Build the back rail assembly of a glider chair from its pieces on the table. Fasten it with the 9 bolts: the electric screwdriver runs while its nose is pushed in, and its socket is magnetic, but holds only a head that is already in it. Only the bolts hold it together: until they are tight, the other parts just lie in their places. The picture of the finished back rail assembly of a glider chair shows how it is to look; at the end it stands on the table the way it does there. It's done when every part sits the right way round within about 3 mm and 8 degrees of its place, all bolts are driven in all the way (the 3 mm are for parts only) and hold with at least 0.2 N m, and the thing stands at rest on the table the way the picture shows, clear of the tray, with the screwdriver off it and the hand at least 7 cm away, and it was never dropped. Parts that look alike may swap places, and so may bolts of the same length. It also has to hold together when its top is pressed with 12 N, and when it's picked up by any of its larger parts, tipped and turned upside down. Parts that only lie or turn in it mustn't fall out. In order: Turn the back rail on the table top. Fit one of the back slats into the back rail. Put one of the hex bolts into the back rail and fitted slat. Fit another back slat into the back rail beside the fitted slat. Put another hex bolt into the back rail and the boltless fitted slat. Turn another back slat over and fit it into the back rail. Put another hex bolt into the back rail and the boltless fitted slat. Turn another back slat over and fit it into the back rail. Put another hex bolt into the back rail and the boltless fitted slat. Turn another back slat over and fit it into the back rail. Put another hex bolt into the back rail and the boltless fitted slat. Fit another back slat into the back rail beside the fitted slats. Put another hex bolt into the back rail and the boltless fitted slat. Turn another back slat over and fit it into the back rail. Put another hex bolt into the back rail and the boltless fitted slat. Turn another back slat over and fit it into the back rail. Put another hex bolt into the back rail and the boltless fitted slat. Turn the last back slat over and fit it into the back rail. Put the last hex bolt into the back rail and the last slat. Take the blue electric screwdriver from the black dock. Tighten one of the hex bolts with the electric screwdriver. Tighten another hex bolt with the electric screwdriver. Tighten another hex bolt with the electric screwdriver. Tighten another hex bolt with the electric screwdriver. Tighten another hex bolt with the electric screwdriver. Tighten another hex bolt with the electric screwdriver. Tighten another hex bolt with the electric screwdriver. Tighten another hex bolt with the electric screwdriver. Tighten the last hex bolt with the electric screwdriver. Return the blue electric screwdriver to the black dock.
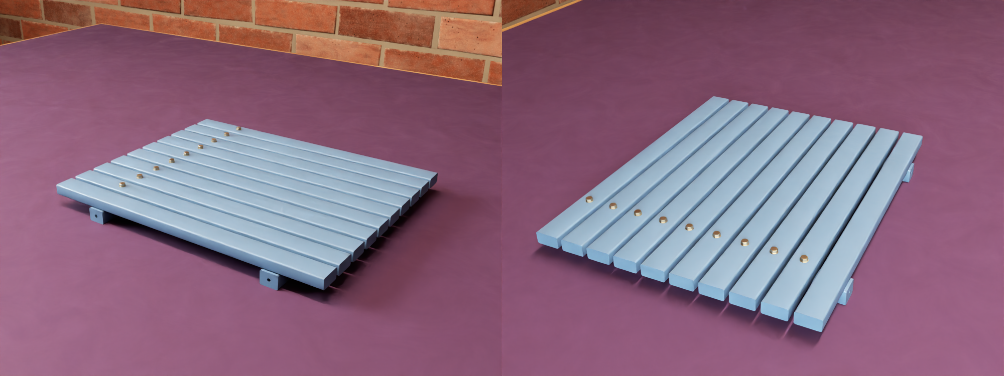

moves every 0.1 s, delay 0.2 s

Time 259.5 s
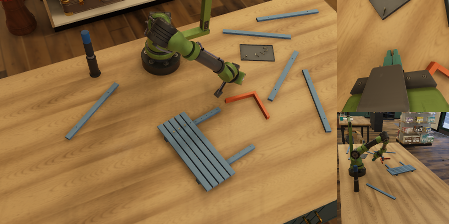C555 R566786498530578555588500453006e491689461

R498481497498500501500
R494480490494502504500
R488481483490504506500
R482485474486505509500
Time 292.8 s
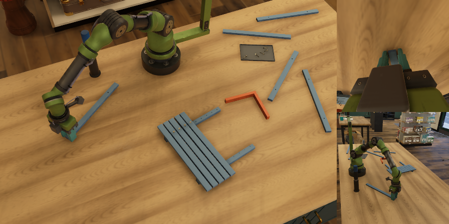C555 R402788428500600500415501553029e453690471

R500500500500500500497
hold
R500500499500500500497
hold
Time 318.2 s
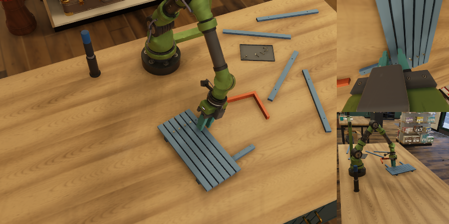C555 R528781434474595484420469448028e514670490

R521487528502500498500
R526490534502500498500
R530494539502500497500
R530496541503500497500
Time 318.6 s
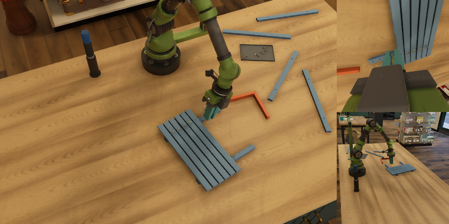C555 R536775444477596485420473447011e512666497

R530497541503499497500
R530499541502499496500
R531501541502500496500
R531501541503500497500
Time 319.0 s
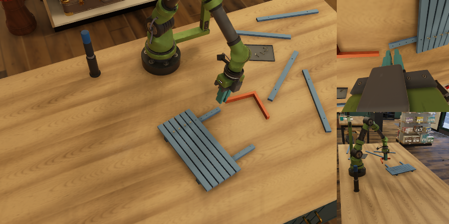C555 R549773462482598488419478445011e513664503

R531500541503499497500
R530500541502499496500
R530500541502500496500
R530500541503500496500
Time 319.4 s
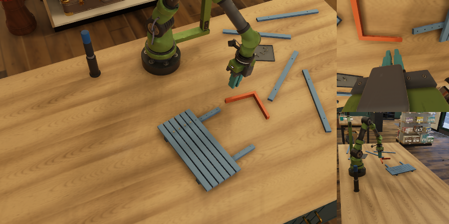C555 R563773481487599491418484444011e517664507

R530501542503500497500
R531501542503499497500
R532501541503499496500
R531502541502500496500
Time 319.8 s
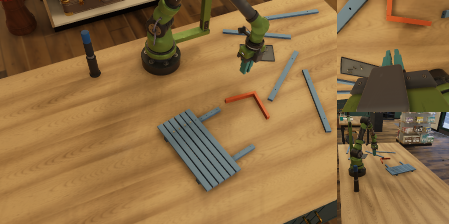C555 R576773499492600495418490444011e523666511

R530503541502500496500
R527506537502499496500
R523510532502499497500e518512503
R516514523502500498500
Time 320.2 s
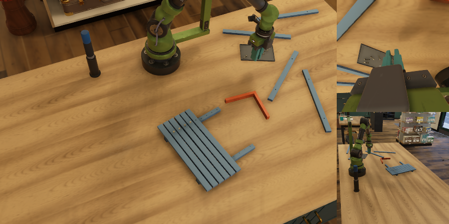C555 R590774518497600498418497443011e531670515

R511516515e514511496
R506514508
R502510502
R500505500
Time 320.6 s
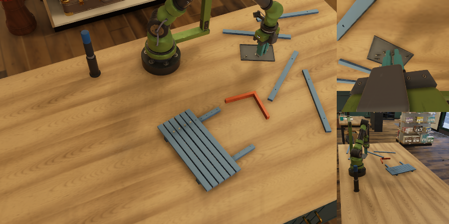C555 R597781527499600500418500443011e538675514

hold
R500500500
R500500500
hold
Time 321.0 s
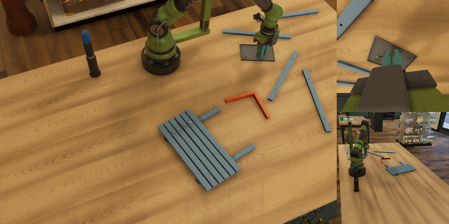C555 R597783527500600500418500443011e538676514

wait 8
R499501501
R497505503
R494508505500501500500
R494510505
R496510504
R498508502
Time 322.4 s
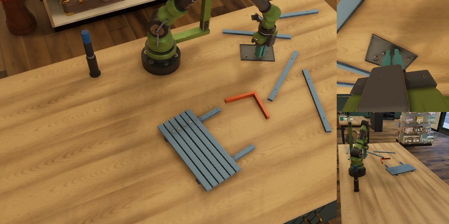C555 R595786529500600500418500443011e539676515

R500505501e502503495
hold
R500501500
R500501500500500499496
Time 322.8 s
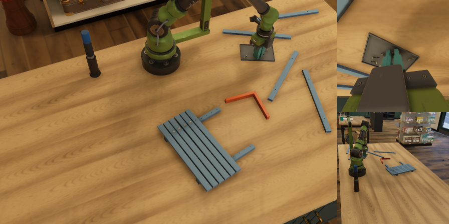C555 R594788529500600500418500443011e540677514

hold
hold
hold
hold
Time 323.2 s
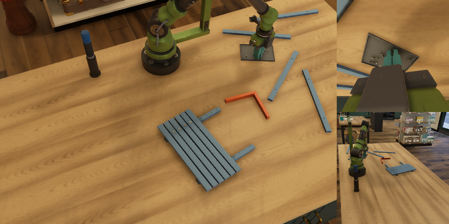C555 R594788529500600500417500444006e540677514

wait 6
R501498500
R501493501
R500485500
R499477499
R497475496500494500500
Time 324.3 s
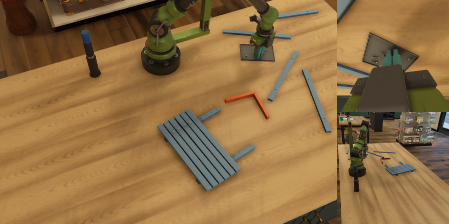C555 R594786530500600500418500443006e538676514

R493479492500487501500
R488484488500479501500
R485489485500471500500
R484493483500467500500
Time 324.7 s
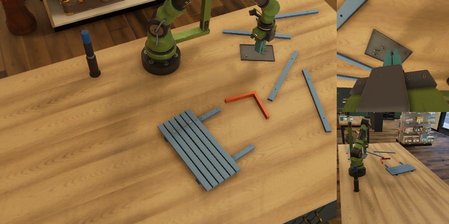C555 R592776527500600500426500432006e531671512

R482496482500466500500
R482497481500465500500
R484498480500465501500
R484499480500466501500
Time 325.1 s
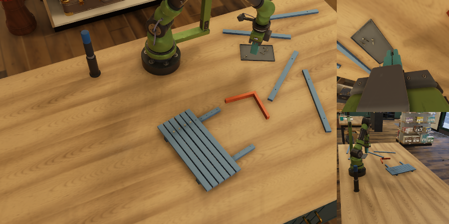C555 R584773519501600500468501405006e523667507

R483500480500466500500
R483502480500465500500
R483503481499465500500
R484505481499466500500
